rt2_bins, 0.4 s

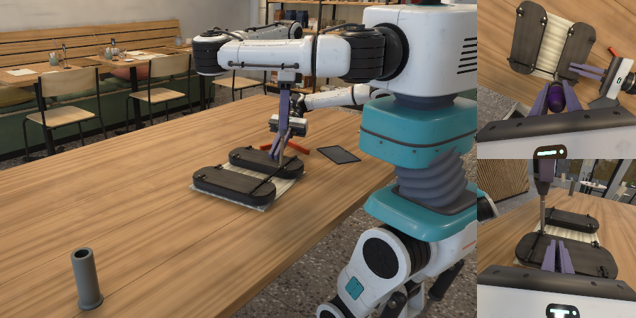R 446 122 59, -45 78 -44, 87 50 1, 7. L 379 148 193, 0 1 -100, 78 -63 0, 32. Base. Camera -483 880 565, 76 -51 -40, -55 -83 0

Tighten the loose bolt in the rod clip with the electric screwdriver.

0 128 128 128 128 128 128 238 116 120 136 128 128 128 255 128 128 128
